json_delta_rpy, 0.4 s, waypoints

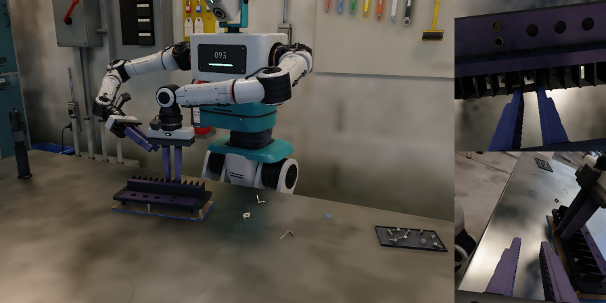R 363 -132 118, -5 89 -45, 96 17 23, 28. L 442 34 59, 0 0 -100, 38 -92 0, 20. Base. Camera 1260 807 495, -78 -55 -29, -57 82 0

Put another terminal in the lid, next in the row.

{"right": {"position": {"x": 0.1, "y": 0.0, "z": -0.1}}, "left": {"position": {"x": -1.4, "y": 0.1, "z": 8.0}, "rotation": {"roll": 0.1, "pitch": -0.1, "yaw": 0.1}}, "base": {"forward": -0.2, "left": 0.0, "turn_left": 0.0}}
